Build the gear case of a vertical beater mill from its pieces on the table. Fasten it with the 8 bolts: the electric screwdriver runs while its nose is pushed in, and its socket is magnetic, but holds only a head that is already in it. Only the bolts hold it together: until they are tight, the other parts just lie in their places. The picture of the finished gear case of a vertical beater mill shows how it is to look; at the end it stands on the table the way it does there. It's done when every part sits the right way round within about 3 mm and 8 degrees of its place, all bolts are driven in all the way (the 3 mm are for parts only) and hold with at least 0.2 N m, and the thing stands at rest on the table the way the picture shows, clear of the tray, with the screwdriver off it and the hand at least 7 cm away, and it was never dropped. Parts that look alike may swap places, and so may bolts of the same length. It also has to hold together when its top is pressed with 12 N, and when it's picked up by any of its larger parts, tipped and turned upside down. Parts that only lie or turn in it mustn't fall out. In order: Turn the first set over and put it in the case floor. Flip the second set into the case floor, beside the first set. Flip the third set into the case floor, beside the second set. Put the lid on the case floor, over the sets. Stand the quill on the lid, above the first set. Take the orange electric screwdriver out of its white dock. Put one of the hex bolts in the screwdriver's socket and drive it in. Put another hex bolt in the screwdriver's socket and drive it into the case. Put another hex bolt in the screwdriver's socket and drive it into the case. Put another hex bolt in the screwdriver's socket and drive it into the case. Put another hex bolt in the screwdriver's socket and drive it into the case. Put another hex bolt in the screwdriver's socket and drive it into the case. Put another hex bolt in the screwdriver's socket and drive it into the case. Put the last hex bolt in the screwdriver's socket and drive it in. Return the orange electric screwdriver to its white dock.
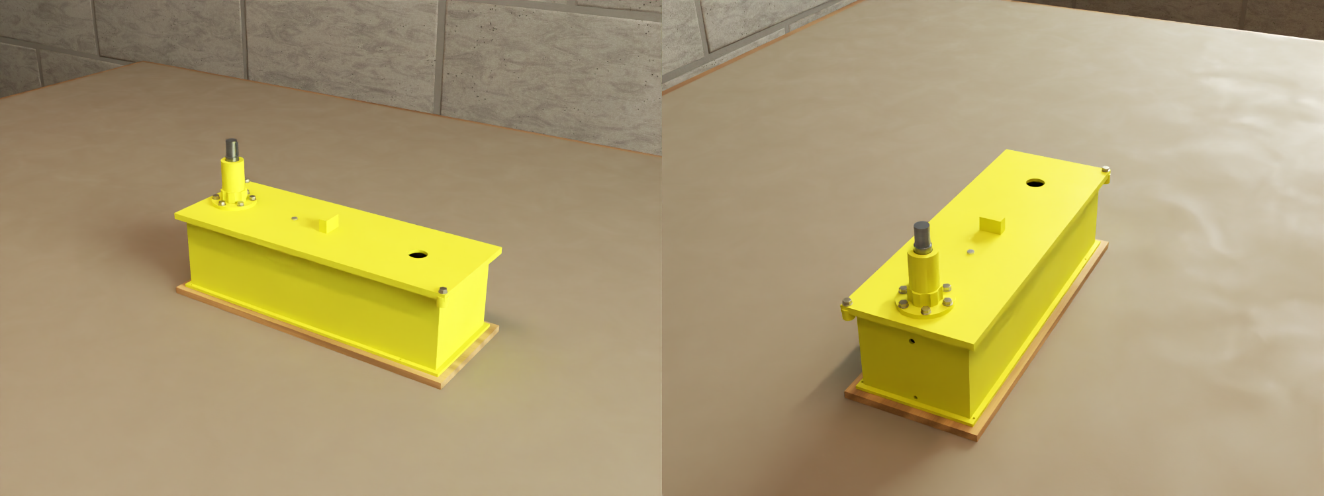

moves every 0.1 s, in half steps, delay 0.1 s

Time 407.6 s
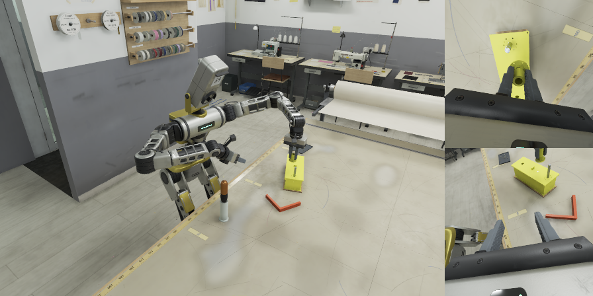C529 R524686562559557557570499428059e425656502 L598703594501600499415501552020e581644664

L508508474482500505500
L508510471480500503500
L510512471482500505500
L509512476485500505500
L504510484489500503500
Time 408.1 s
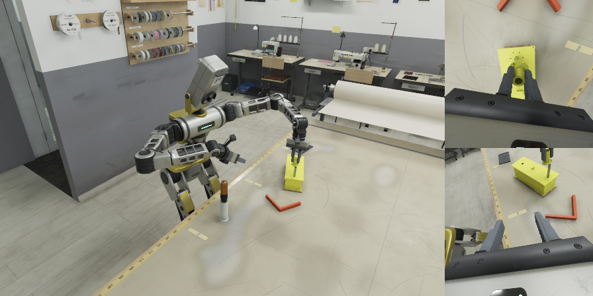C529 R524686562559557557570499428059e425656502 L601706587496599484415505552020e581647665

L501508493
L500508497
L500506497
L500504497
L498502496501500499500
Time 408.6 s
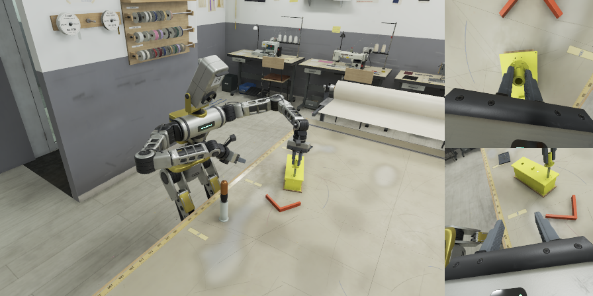C529 R524686562559557557570499428059e425656502 L601708585495598480415507552020e582648664

L498502496504500498500
L500502497508500497500
L500502497511500497500
L499502499511500497500
L500502497510500498500
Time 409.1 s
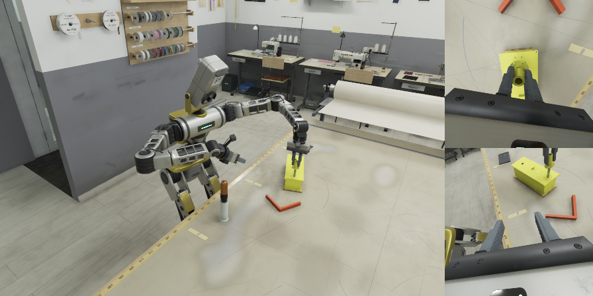C529 R524686562559557557570499428059e425656502 L601709584498599488415504552020e582647660

L500506500507500498500
L500510500506500500500
L500510500504500498500
L501508501
L499508501
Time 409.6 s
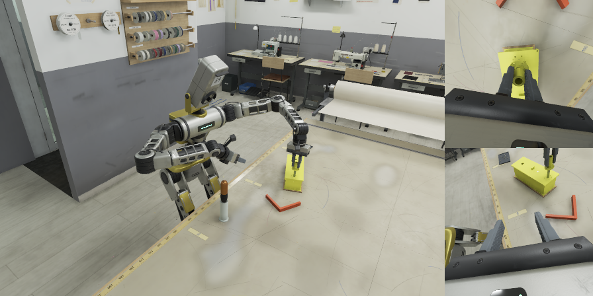C529 R524686562559557557570499428059e425656502 L601711584499600493415503552020e582647657

hold
L500504500
L499504499
hold
L500506497
L500508497503500500500
L500508497506500500500
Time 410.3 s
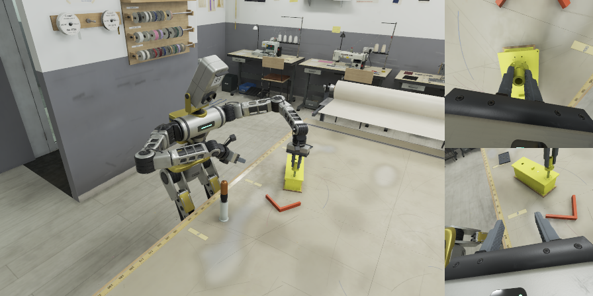C529 R524685562559557557570499428059e425656502 L601711584499600494415503552020e582647657

L499508499507500498500
L499510499506500500500
hold
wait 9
L499508499
L499506499497502503500
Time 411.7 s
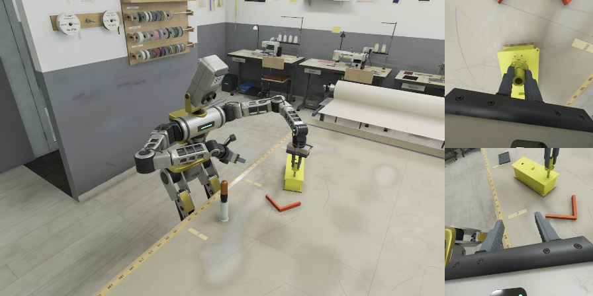C529 R524685562559557557570499428059e425656502 L601711584501600498415501552020e582647654

L497504500494502503500
hold
hold
L499504499499500501500
hold
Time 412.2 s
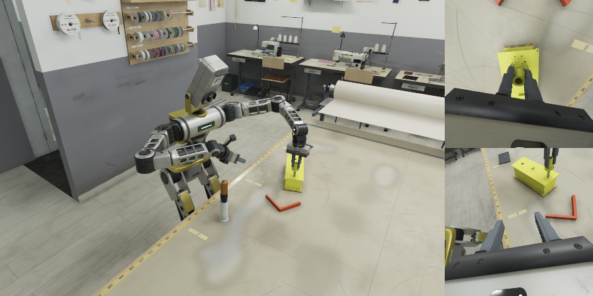C529 R524685562559557557570499428059e425656502 L601711584500600495415502553020e582647656

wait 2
L501504499
L503504497
hold
L500502497500500500500
L500500497501500499500
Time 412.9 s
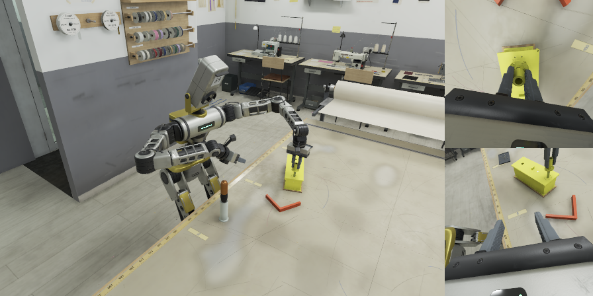C529 R524686562559557557570499428059e425656502 L601712584499600496415501553020e582647655

L499502499504500498500
hold
L500502500501500499500
hold
hold
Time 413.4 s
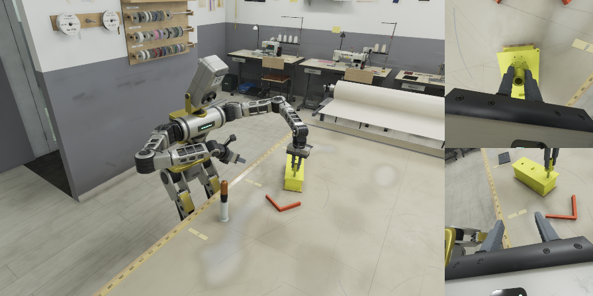C529 R524686562559557557570499428059e425656502 L601713584500600498415501553020e582647654

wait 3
L499500501
Le499492499
hold
hold
L499502499
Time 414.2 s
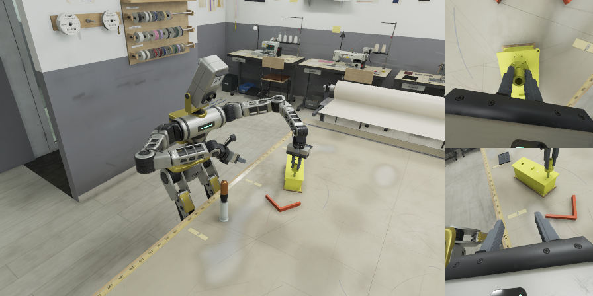C529 R524686562559557557570499428059e425656502 L601713584500600498415501553020e582646654

L499506499
L500514500
L499522501
L499528501
L500530500
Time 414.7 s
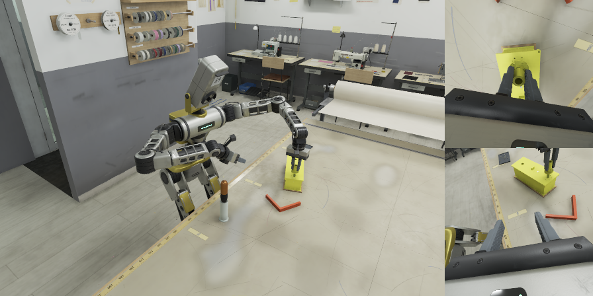C529 R524686562559557557570499428059e425656502 L601716584500600498415501553020e582647654

L500526500
L500520500
L500514500
L500510500
L500508500
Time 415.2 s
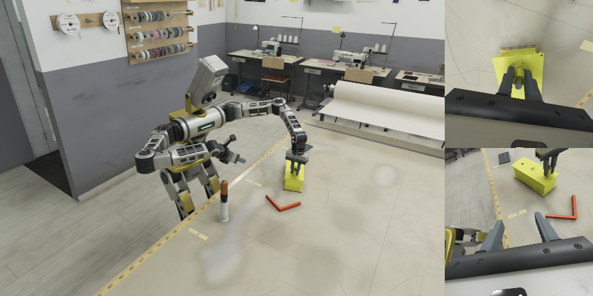C529 R524686562559557557570499428059e425656502 L601722584500600498415501553020e583650653

hold
L500504500
hold
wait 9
L500504500500500500515
L500504500500500500504
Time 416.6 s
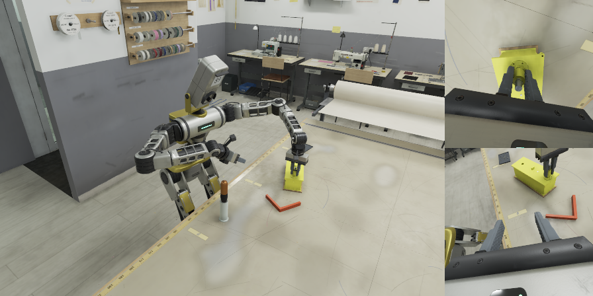C529 R524686562559557557570499428059e425656502 L601723584500600498415501553021e583650653

L500502500
L499494501500500500510
L500486500500500500513
L499474499
L500462497500500500508
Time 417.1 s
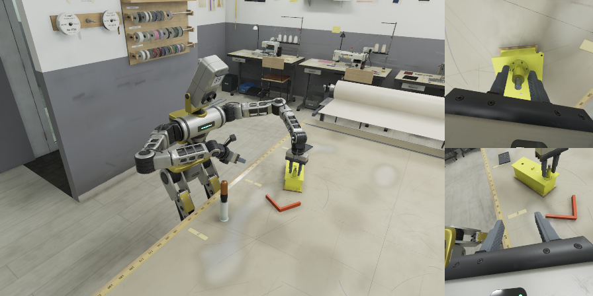C529 R524686562559557557570499428059e425656502 L601721584500600498415501553037e583650653

L501448499
L501442499500500500503
L500454500
L500470500
L500484500
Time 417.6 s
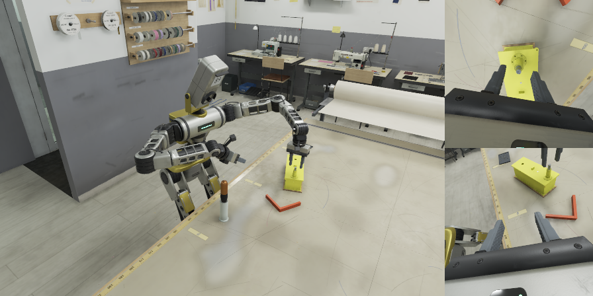C529 R524686562559557557570499428059e425656502 L601708584500600498415501553048e582645654

hold
hold
hold
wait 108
R498498496494496497500
R497498492487492496503
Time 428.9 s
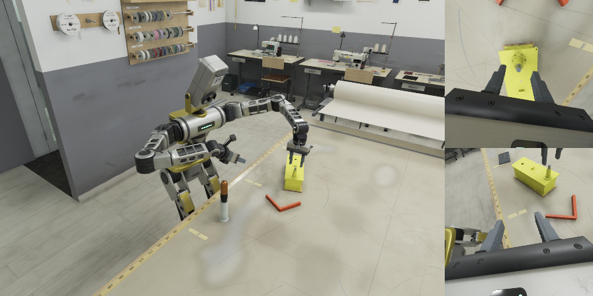C529 R524686562559557557570499428059e425656502 L601708584500600498415501553048e582645654

R494498486476482491500
R492500479464472485496
R489500471456464483500e500486500
R485498466449456482494
R483498465447450480500
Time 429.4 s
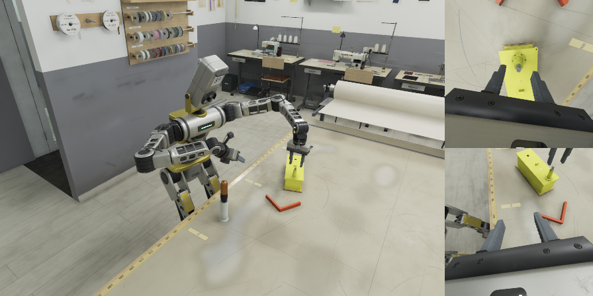C529 R522685557554565553581475447056e425655503 L601708584500600499415501553048e582645654

R483498465447448483500
R485496464449446485500
R485496464452444487500
R485496464454442487500
R485498464456440489497
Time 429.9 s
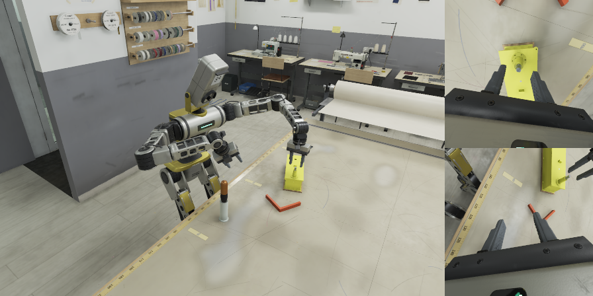C529 R518684548543580542586450509054e426652503 L601708584500600498415501553048e582644654

R485496464457440490507
R485496464459438494500
R485496466460436496500
R485496466463434495500
R485496464466432498500
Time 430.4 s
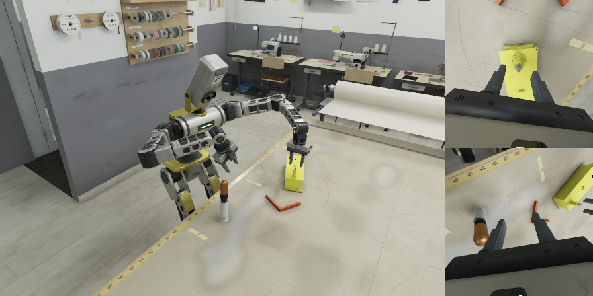C529 R513683538529591529557459571051e430650503 L601708584500600498415501553048e582644654

R483496462468432502500
R483496462469432504500e513484504
R482496464470430505500
R483496465475428506500
R485494464476428508500
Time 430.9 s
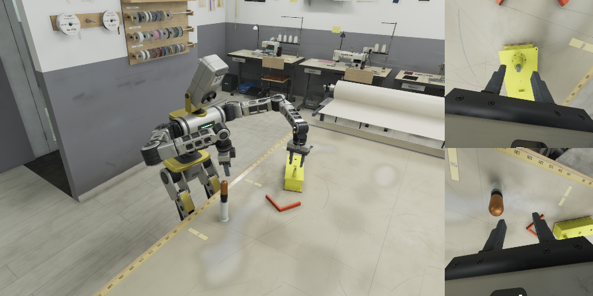C529 R509682528514598514501485599051e433647504 L601708584500600498415501553048e582645654

R485494466479434511500
R488494472483444512500
R491496478489458509500
R494498486493472504500e502488504
R496498493497486503500
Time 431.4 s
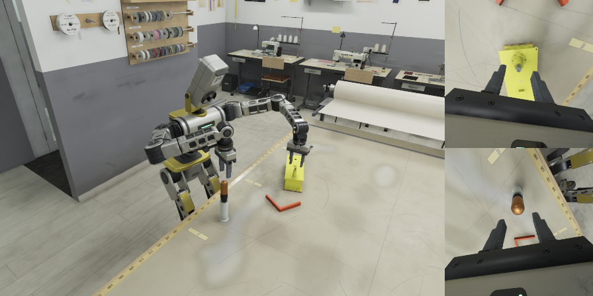C529 R505681519501600501446499584051e436645504 L601708584500600498415501553048e582645654

R499500499499496501500
hold
hold
R500500500
hold
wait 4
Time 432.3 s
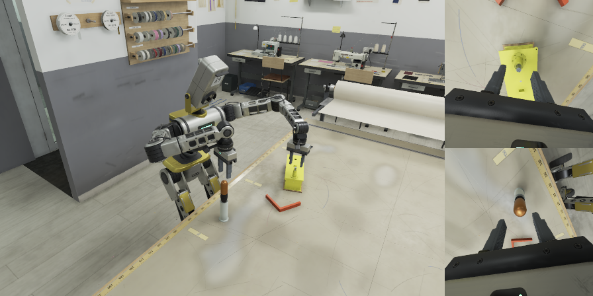C529 R505681519500600500443500582051e436644505 L601708584500600498415501553048e582645654

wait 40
R500504500
R501510501
R500524503
R497540503
R499552501
R500558500
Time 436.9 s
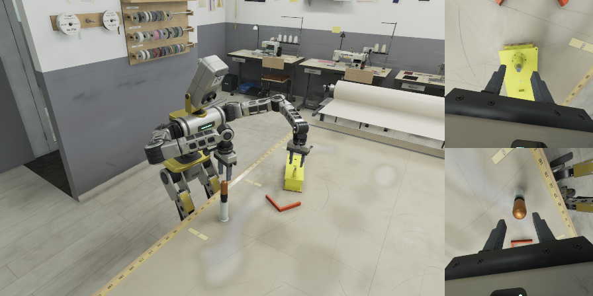C529 R504686520500600500443500582051e436647504 L601708584500600498415501553048e582645654

R500558500
R500558500e494518497
R500552500 Le500494500
R500540500
R499530501 L500500500
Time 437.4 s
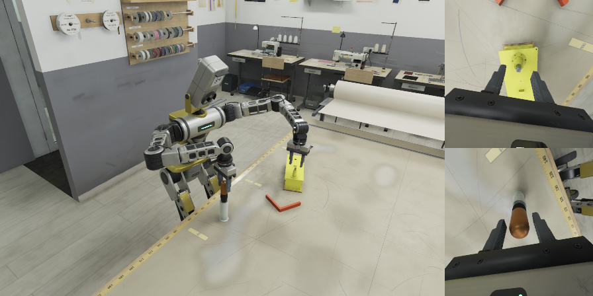C529 R504701520500600500443500582051e435652503 L601708584500600499415501553048e582645654

R499526501
R500518500
R500512500
R499506501
hold
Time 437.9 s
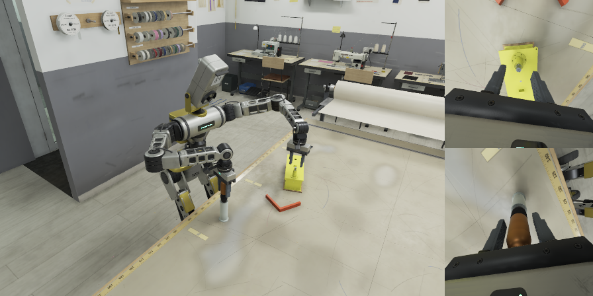C529 R504707520500600500443500582051e434655503 L601708584500600499415501553048e582644654

hold
R501500499500500500460
R501500499500500500460
R500500500500500500464
hold
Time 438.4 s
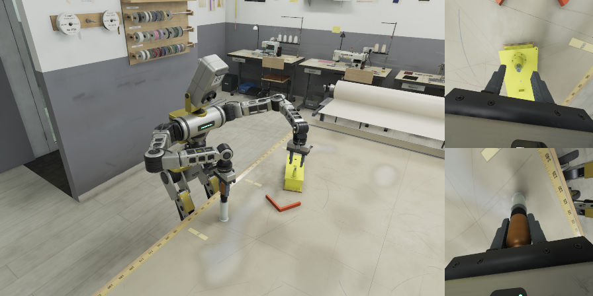C529 R504707520500600500443500582033e434655503 L601708584500600498415501553048e582644654

hold
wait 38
R500496500 L494498497
R500490500 L486494495
R499478501 L467488488
R500466503 L450484483
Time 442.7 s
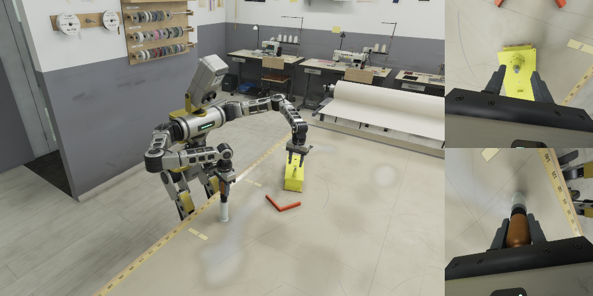C529 R504706520500600501443499582033e434655503 L599707583500600498415501553048e582644654

R500450500 L441486478
R499436499 L441488475
R499420499 L453490480
R500412500 L468494487
R500408500 L483498495
